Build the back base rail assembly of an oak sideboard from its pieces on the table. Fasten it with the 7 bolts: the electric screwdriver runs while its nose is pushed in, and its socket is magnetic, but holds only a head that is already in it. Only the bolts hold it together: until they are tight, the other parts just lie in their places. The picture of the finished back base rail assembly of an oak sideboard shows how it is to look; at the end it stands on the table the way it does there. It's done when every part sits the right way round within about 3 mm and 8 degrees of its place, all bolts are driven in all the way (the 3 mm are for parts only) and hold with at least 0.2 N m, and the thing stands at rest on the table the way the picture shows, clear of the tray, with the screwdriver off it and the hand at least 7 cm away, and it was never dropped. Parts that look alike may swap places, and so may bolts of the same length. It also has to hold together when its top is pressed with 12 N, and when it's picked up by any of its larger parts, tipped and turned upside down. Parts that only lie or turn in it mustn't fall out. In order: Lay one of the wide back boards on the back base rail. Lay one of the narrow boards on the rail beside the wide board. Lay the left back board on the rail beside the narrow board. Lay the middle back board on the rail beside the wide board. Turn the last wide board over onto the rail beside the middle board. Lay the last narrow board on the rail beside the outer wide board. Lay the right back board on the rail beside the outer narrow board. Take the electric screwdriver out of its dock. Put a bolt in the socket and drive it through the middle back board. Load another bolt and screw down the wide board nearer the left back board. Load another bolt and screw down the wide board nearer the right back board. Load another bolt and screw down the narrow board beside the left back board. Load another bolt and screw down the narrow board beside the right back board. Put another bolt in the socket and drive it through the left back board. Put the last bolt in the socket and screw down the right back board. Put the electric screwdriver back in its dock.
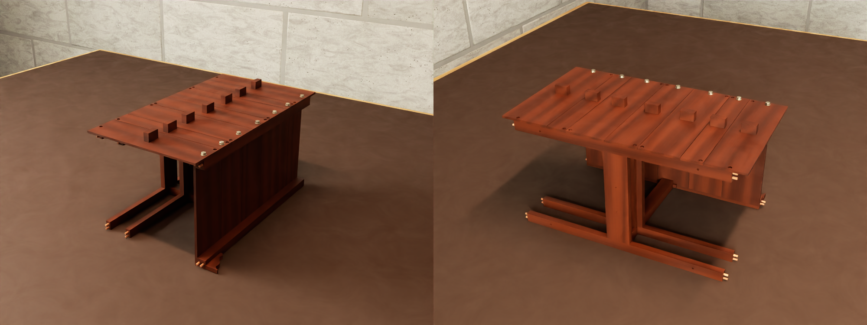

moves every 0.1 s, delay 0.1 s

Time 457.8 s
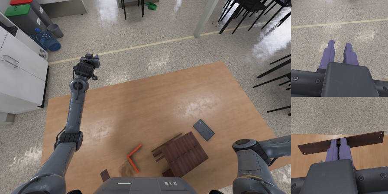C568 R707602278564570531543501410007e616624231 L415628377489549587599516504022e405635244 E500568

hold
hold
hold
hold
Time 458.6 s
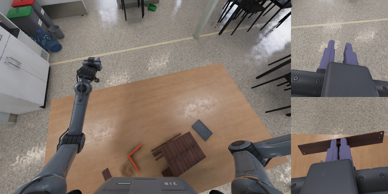C568 R708607281564570532544501410007e614627232 L415634378488548587599515504022e407636243 E500568

B494515501
B492520501
B490525501
B487531501
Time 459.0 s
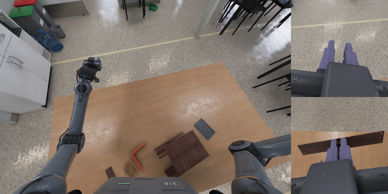C568 R707608280563570533545501411007e614628230 L413635375488548587599516505022e406637240 E500568

B485536501
R498501499 B483540501
B481544502
B479549502
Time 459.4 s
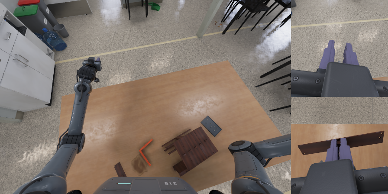C568 R705608279564570532544501410007e614628232 L412635377489548587599516504022e407637243 E500568

B478553502
B477556502
B476559502
B474561502
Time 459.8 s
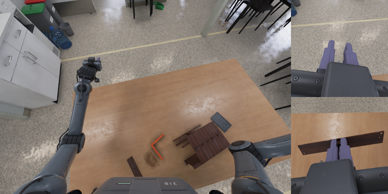C568 R706607278564570532544501410007e615627231 L412634376489548587599516504022e408636242 E500568

B473563502
B473565503
B473566503
B472566502
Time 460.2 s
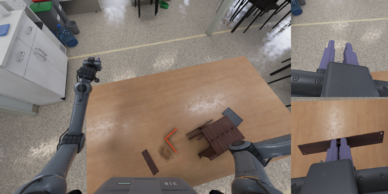C568 R698609278563570532545501411007e605628229 L404635374488548587599516505022e397638239 E500568

B472567502
B472567503
B472566503
B473564502
